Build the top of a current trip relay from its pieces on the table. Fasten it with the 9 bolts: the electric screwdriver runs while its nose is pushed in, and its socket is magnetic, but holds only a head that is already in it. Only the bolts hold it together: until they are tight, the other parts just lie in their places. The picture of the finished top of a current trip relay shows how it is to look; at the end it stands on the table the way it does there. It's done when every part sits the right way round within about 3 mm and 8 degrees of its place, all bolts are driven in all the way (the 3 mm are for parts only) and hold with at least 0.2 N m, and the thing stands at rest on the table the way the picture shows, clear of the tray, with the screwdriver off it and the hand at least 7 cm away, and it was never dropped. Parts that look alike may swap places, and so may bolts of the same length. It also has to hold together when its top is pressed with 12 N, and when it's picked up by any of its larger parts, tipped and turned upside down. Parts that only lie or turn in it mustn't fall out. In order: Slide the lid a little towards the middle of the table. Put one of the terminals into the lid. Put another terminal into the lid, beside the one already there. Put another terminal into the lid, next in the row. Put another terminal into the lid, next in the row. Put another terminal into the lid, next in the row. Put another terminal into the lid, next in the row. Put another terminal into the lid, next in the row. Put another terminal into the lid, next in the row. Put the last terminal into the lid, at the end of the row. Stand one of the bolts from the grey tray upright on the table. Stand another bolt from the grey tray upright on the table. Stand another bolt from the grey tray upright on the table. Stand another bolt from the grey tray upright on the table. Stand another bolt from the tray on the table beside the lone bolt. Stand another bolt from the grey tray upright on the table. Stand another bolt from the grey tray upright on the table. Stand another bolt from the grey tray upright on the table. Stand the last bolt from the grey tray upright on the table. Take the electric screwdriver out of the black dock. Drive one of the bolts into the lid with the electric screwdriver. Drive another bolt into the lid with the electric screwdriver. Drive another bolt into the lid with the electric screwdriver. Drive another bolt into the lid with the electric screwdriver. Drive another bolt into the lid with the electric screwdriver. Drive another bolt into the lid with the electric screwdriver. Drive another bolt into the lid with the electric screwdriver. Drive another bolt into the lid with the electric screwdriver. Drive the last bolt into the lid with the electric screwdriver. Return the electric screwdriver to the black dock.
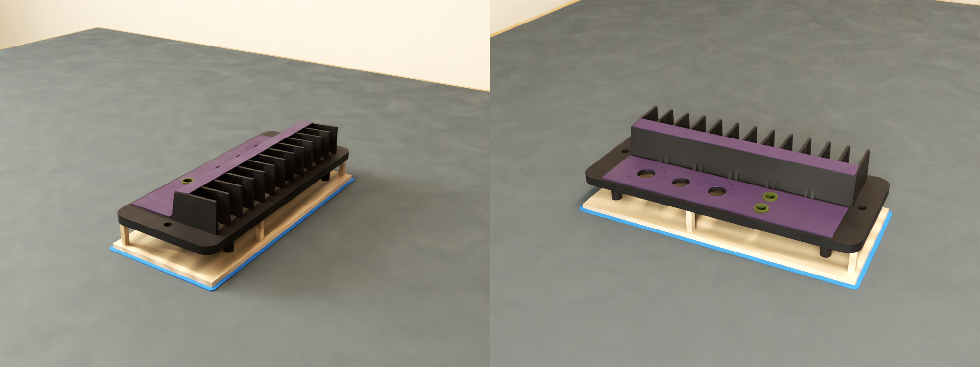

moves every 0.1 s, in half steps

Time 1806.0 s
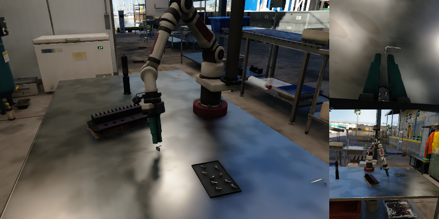C523 R490611432513593466568517571012

R500506498481494481500
R500514500488498488500
R500518500494498494500
R502516500
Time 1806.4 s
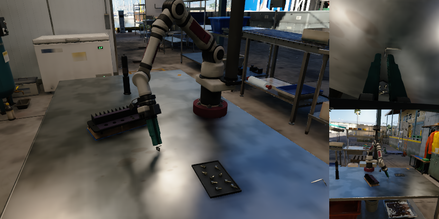C523 R490613432523588458568517572012

R500512500
R500510500
R500506500
R500504500
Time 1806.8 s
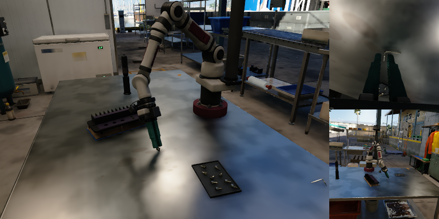C523 R490615432523588458568517572012

hold
R500502500
hold
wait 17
R500498500
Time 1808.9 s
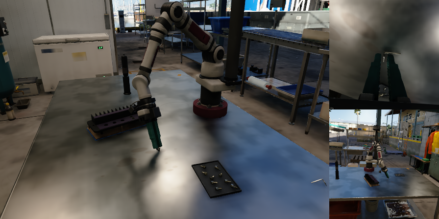C523 R490616432523588458568517572012

hold
R500498502
hold
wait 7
R500500500500500500488
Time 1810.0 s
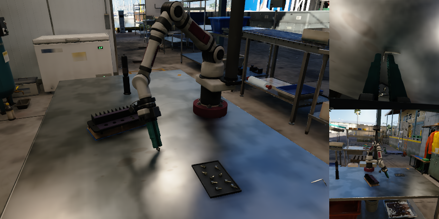C523 R490615432523588458568517572012

hold
hold
hold
hold
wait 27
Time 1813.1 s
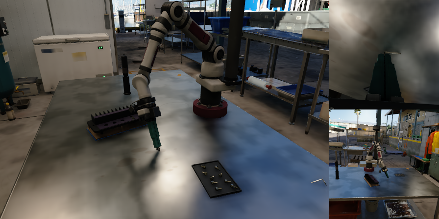C523 R490615432523588458568517572000

R500496500
R500490500
R500486500500504502500
R498482500504508506500
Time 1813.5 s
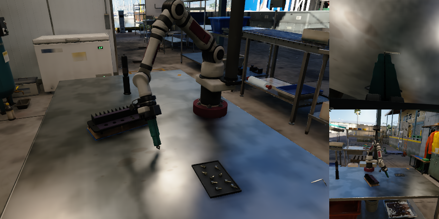C523 R490613432521588458569517570000

R498482500510514512500
R500488500517520515500
R500496502521524517500
R500500502521526519500
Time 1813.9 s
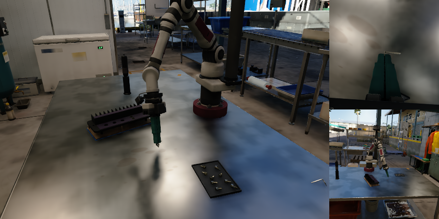C523 R490611432505594467577517561000

R500502500521526519500
R500500500521526519500
R500500500519526519500
R500500500519526519500
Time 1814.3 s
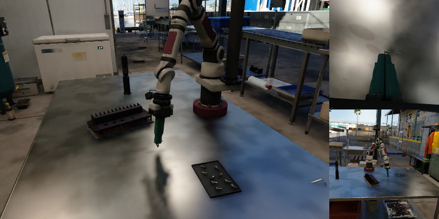C523 R491611432486597482584521549000

R498500500521526521500
R496500500521526521500
R496500500521528521500
R498500500519528521500
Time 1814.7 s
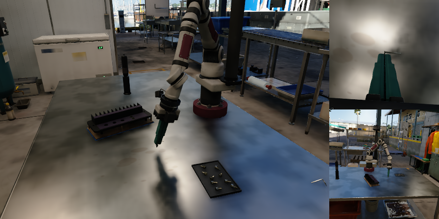C523 R490611432470595502589528536000

R498500502519526521500
R500500502521524521500
R500500502521526521500
R500500502519526521500
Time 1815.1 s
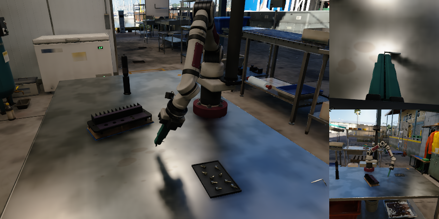C523 R490611432457588523590538523000

R500500502519526519500
R500500500521526519500
R500500502521526519500
R500500502519524521500
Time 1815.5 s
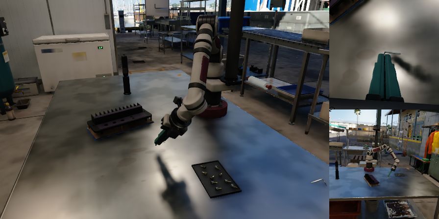C523 R490611432452578541588546514000

R498502502519524521500
R500504500519522519500
R500506500515520515500
R500510502510514510500
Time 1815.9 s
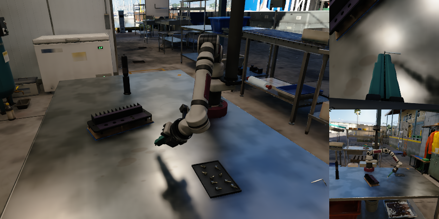C523 R490613432451564560582557506000

R500512502506506506500
R500512500
R500510498
R500508500500500500500
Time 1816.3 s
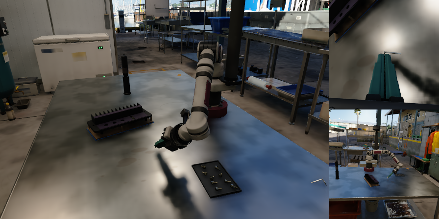C523 R490615432451561562581559506000

R500506500
R500504500
hold
hold
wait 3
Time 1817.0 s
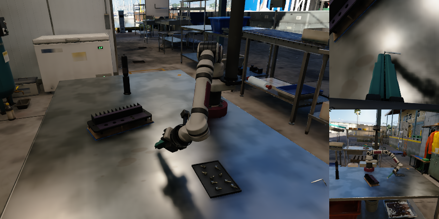C523 R490616432451561562581559505000

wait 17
R500502500500500500514
R500502500500500500509
hold
R502500500
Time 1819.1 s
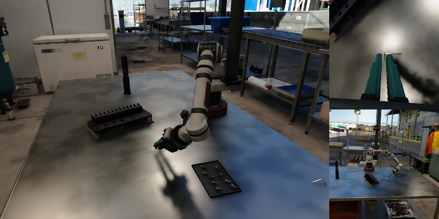C523 R490616432451561562581559505008

hold
hold
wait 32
R502498498
R504494494500500500513
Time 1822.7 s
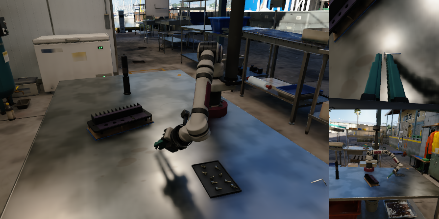C523 R491616432451561562581559505009

R506486490498502498500
R510480488496506498500
R508482492492516496500
R502490496488524494500
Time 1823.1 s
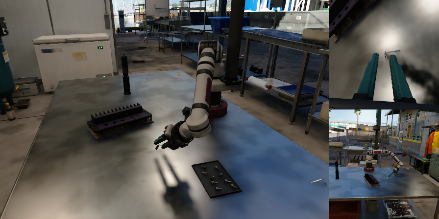C523 R492612429456564562582558499021

R498496500484528493500
R496500502484530491500
R496500502484532491500
R496500502482530491500
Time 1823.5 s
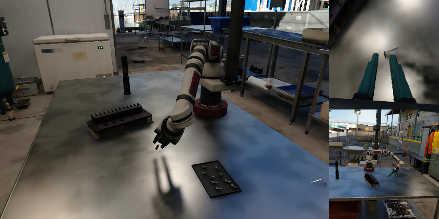C523 R491612429474574562582551474021

R496500502482530493500
R496500502484530493500
R496500502484530491500
R496498502482530491500
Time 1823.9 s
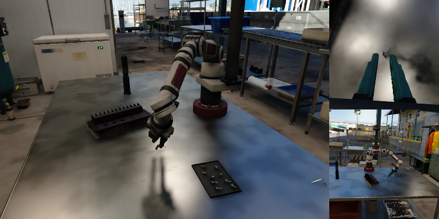C523 R490611430489582557577543453021

R496498502482530493500
R496500504484530493500
R498500504484530491500
R498498502482530491500
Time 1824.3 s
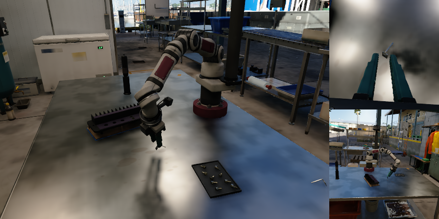C523 R489611431508589545565529430021

R496498502482530491500
R496498502484530491500
R496498502484530491500
R496498502482530491500
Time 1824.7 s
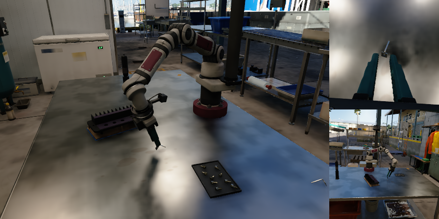C523 R488611431523593529548515414021

R494500502484530493500
R494502502484528493500
R498508502488522494500
R500512500492514496500
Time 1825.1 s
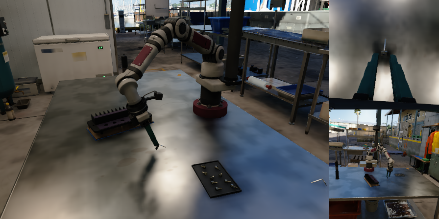C523 R487611432532594513531503405021

R498514500496508498500
R498514500
R500510500
R500506500
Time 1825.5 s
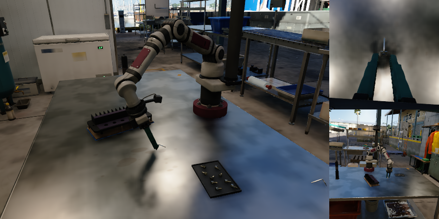C523 R487614432533594510527501404021

R500504500
hold
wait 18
R500502500500498500500
R500506500500496500500
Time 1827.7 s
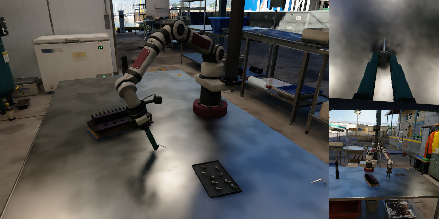C523 R487615432533594510528501404021

R500508502500496500500
R500510502498496498500
R500510502
R500510500500498500500
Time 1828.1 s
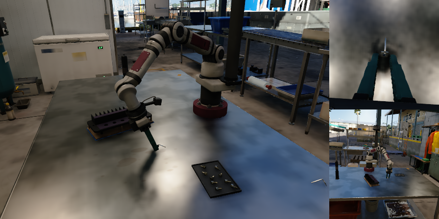C523 R487617432534594510530500405021

R500508500
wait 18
R502502500500500500497
hold
hold
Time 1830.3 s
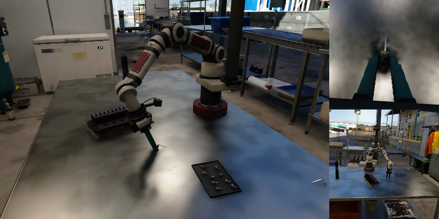C523 R487618432533594511531500405021

R502502500500500500497
R502502500500500500497
hold
R500502500500500500497
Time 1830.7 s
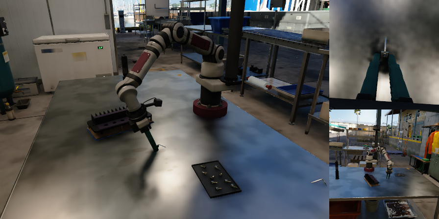C523 R487618432533594511531500405016

hold
R500502500500500500497
hold
R500502500500500500497
hold
hold
R500502500500500500497
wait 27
R500498500
R500492500
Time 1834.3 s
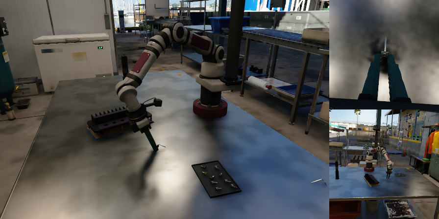C523 R487618432533594511531500405013

R498480504500502500500
R492470508500504500500
R483468517500510502500
R469470527502518506500
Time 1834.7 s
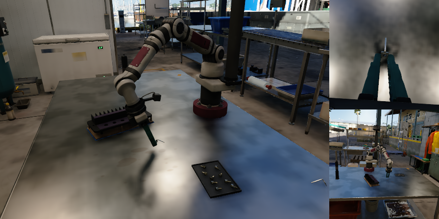C523 R485612434533594510527500404013

R459474540504526508500
R452478548504530510500
R446480554504534510500
R442482556504536510500
